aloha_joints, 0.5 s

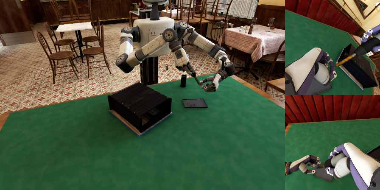R joints 72 19 -50 95 52 -93 92, 613 7 1031, -3 59 -80, 91 -31 -26, 25, tips 16 24 124, 24 63 126, 7 65 125, -11 43 56, -22 41 51. L joints 55 40 -57 76 123 -51 17, 608 83 907, -40 -86 -33, -92 36 17, 0, tips 17 -40 106, 19 -51 107, 6 -43 68, -10 -41 61, -22 -40 56. Torso joints 622. Base. Camera 1361 -492 1441, -80 22 -55, 29 96 -4
[0.960, 0.694, -0.995, 1.331, 2.147, -0.899, 0.294, 0.00, 0.017, -0.040, 0.106, 0.019, -0.051, 0.107, 0.006, -0.043, 0.068, -0.010, -0.041, 0.061, -0.022, -0.040, 0.056, 1.255, 0.330, -0.868, 1.658, 0.904, -1.619, 1.608, 0.27, 0.016, 0.024, 0.124, 0.024, 0.063, 0.126, 0.007, 0.065, 0.125, -0.011, 0.043, 0.056, -0.022, 0.041, 0.051, 0.622, 0.000, 0.000, 0.000]

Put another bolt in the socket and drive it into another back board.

[0.956, 0.693, -0.995, 1.329, 2.148, -0.898, 0.288, 0.00, 0.018, -0.042, 0.105, 0.019, -0.049, 0.106, 0.006, -0.044, 0.068, -0.010, -0.041, 0.061, -0.021, -0.040, 0.056, 1.455, 0.447, -1.161, 1.663, 1.097, -1.422, 1.736, 0.11, 0.018, 0.049, 0.116, 0.022, 0.053, 0.122, 0.006, 0.051, 0.120, -0.011, 0.044, 0.055, -0.021, 0.041, 0.051, 0.625, 0.000, 0.000, 0.000]
